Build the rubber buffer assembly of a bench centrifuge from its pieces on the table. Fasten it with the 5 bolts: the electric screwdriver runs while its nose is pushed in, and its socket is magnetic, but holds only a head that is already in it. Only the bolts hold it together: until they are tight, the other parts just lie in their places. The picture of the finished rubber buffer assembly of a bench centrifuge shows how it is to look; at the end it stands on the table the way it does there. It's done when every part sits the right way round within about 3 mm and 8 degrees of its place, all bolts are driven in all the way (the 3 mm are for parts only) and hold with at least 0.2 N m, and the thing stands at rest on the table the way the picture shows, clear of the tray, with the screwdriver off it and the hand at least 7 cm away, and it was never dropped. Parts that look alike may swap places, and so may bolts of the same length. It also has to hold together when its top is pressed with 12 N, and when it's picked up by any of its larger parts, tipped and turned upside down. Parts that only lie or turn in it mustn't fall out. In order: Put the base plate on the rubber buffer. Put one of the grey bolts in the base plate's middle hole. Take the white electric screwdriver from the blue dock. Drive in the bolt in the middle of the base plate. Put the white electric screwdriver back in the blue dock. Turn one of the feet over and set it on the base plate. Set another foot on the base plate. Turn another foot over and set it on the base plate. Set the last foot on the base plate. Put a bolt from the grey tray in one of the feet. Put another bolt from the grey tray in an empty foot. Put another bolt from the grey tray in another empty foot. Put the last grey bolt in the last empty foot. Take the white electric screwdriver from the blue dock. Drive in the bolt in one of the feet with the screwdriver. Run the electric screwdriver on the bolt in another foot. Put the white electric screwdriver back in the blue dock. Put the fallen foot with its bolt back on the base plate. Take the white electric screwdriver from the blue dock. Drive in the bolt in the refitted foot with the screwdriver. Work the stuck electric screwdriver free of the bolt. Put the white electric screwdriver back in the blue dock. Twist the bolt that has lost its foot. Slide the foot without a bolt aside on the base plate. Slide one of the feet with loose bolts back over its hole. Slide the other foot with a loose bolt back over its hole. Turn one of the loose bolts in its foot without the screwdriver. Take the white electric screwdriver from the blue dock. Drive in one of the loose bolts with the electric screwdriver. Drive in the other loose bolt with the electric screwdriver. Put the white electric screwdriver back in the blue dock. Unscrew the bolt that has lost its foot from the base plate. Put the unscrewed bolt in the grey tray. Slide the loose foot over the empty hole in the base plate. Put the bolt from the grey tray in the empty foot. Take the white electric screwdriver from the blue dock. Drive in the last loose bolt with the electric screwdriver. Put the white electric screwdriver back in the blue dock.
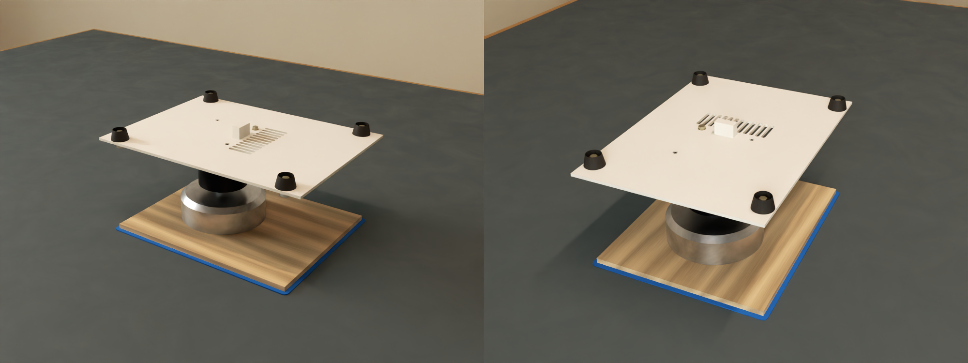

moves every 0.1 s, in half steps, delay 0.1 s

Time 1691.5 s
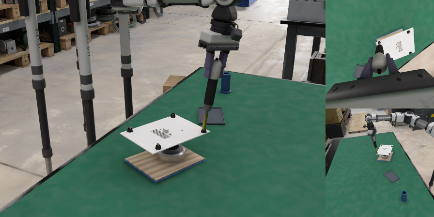C524 R533602533486599495417485446034e467553586

hold
hold
hold
hold
hold
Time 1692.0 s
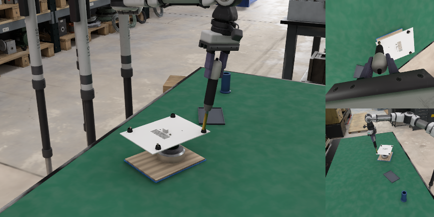C524 R533603533485599495417485446034e467553586

hold
hold
hold
hold
hold
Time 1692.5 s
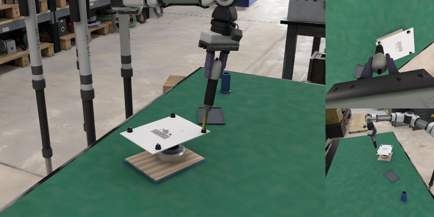C524 R533603533485599495417485446033e467553586

hold
hold
hold
hold
hold
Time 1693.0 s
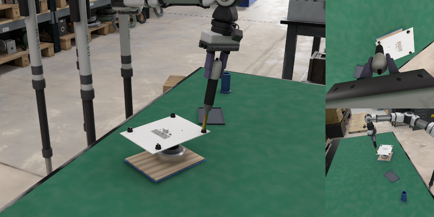C524 R533603533485599495417485446034e467553586

hold
hold
hold
hold
hold
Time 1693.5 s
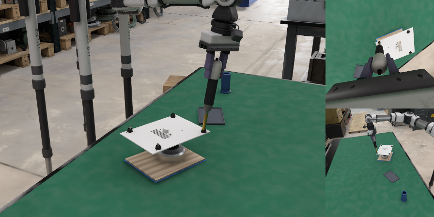C524 R533603533485599495417485446034e467553586

hold
hold
hold
hold
hold
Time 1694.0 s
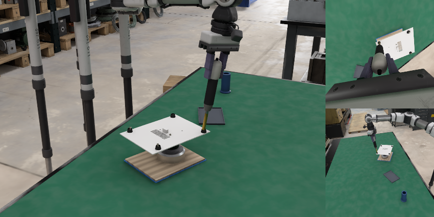C524 R533603533485599495417485446034e467553586

hold
hold
hold
R501518498
R501514498
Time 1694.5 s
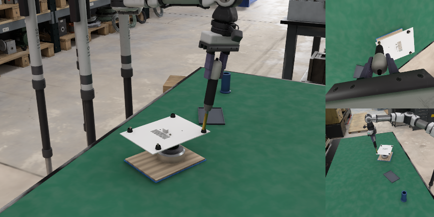C524 R533603533485599495417485446033e467553586

hold
hold
hold
hold
hold
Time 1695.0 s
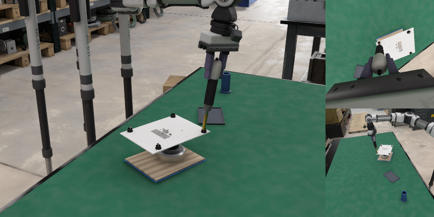C524 R533603533486599495417485446034e466553585

hold
hold
hold
R501514498
hold
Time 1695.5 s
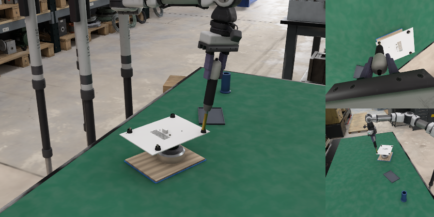C524 R533603533485599495417485446034e467553586

hold
hold
hold
hold
hold
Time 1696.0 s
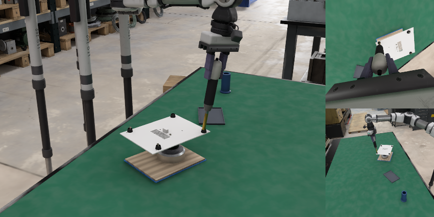C524 R533603533485599495417485446034e467553585

hold
hold
hold
R501514498
R503512500
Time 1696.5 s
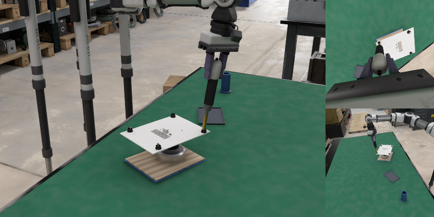C524 R533603533485599495417485446034e467553585

hold
R503512500
hold
hold
R501510498
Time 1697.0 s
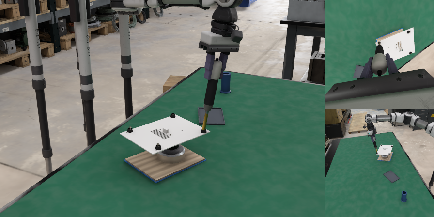C524 R533603533485599495417485446034e467553586

R503504500
R504500501
R504494501
R503492502
R502488501
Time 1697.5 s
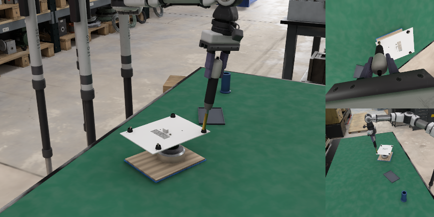C524 R533602533485599496417485446034e467553586

R504486501
R504486501
hold
hold
hold
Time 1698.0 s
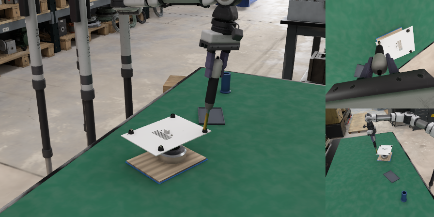C524 R533602533486599496417486446034e467552586

hold
hold
hold
hold
hold
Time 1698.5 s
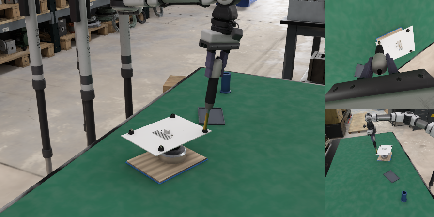C524 R533602533486599497417487446034e467552586

hold
hold
hold
hold
hold
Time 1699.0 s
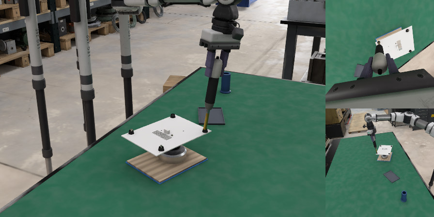C524 R533601533485599496417486446034e467552586

hold
hold
hold
hold
hold
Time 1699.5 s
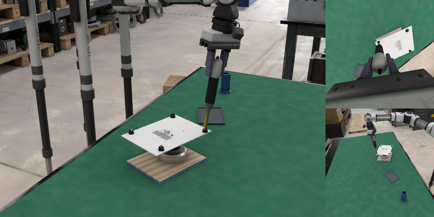C524 R533601533485599496417485446034e467552586

R498496499497500500500
R497494498
R495496496497500500500
R495496496
R494500495497500500500
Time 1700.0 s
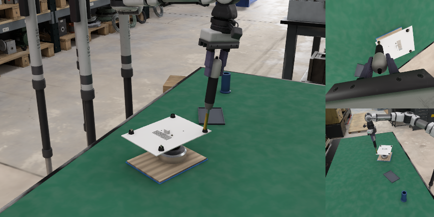C524 R533601533487599497417488446034e466552586

R494500495497500500500
hold
hold
hold
hold
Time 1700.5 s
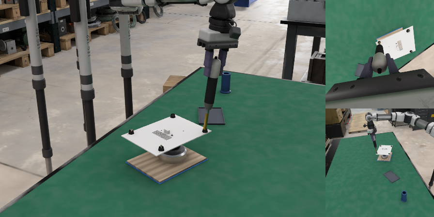C524 R532601533489599497416489446033e465552586

hold
hold
hold
hold
hold
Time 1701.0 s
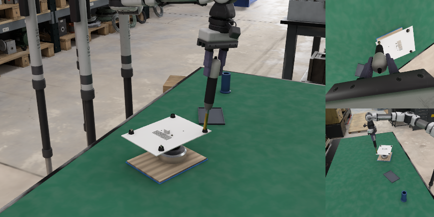C524 R532601533488599497417489446033e465552586

hold
hold
hold
hold
hold
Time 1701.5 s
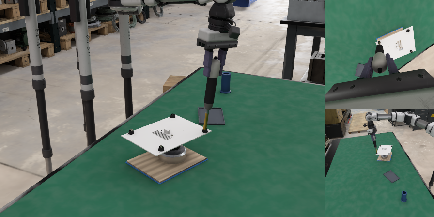C524 R532601533489599497417489446034e465552586

hold
hold
hold
hold
hold
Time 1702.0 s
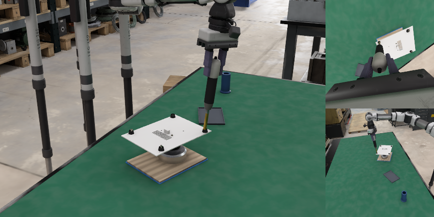C524 R532601533489599497417489446033e465552586

hold
hold
hold
hold
hold
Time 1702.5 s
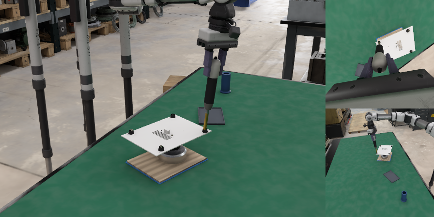C524 R532601533489599497417489446034e465552586

hold
hold
hold
hold
hold
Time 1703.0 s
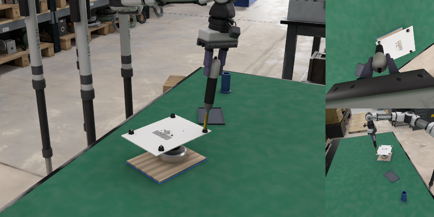C524 R532601533489599497417489446034e465552586

hold
hold
hold
hold
hold
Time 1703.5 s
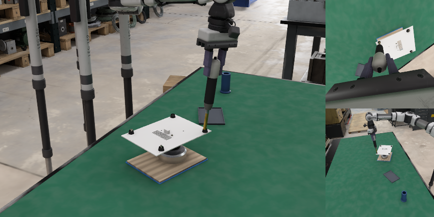C524 R532601533489599497417489446034e465552586

hold
hold
hold
hold
hold
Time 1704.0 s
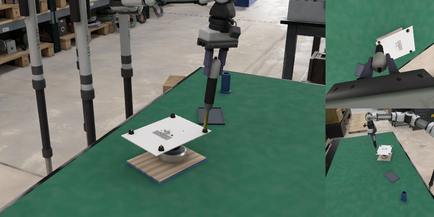C524 R532600533490599498416490446034e465552586

hold
hold
hold
hold
hold
